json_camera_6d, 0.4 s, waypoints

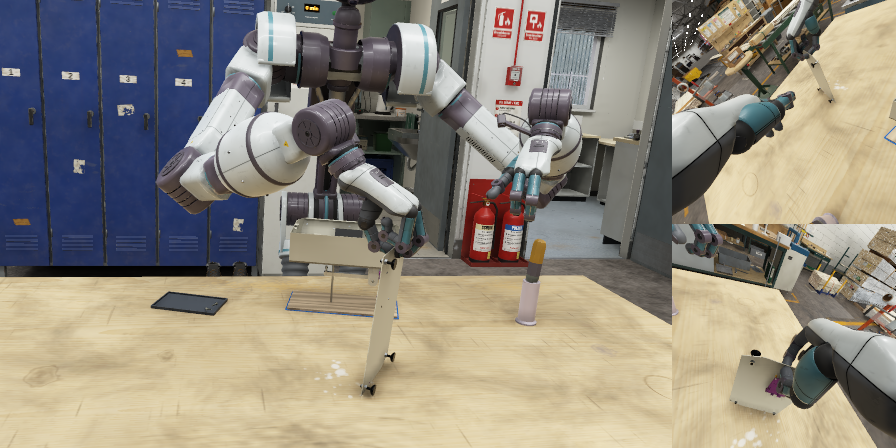R 95 58 1039, 1 94 33, 88 15 -46, 0, tips 26 54 132, 29 70 136, 9 56 78. L 390 -18 1257, -7 97 24, 34 -20 92, 0, tips 83 -118 99, 33 -101 130, 7 -105 137. Base. Camera 532, 6 -97 -24
{"right": {"position": [0.095, 0.058, 1.039], "rotation": [0.484, -0.297, 0.823, 0.875, 0.149, -0.460], "gripper": 0.000, "thumb": [0.026, 0.054, 0.132], "index": [0.029, 0.070, 0.136], "middle": [0.009, 0.056, 0.078]}, "left": {"position": [0.390, -0.018, 1.257], "rotation": [-0.939, -0.142, 0.314, 0.338, -0.204, 0.919], "gripper": 0.000, "thumb": [0.083, -0.118, 0.099], "index": [0.033, -0.101, 0.130], "middle": [0.007, -0.105, 0.137]}, "base": [0.000, 0.000, 0.000]}

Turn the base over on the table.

{"right": {"position": [0.055, 0.054, 1.048], "rotation": [0.467, -0.321, 0.824, 0.871, 0.008, -0.491], "gripper": 0.000, "thumb": [0.030, 0.066, 0.125], "index": [0.030, 0.058, 0.128], "middle": [0.009, 0.056, 0.079]}, "left": {"position": [0.390, -0.018, 1.257], "rotation": [-0.939, -0.141, 0.314, 0.338, -0.204, 0.919], "gripper": 0.000, "thumb": [0.083, -0.118, 0.099], "index": [0.034, -0.101, 0.129], "middle": [0.007, -0.105, 0.137]}, "base": [0.000, 0.000, 0.000]}
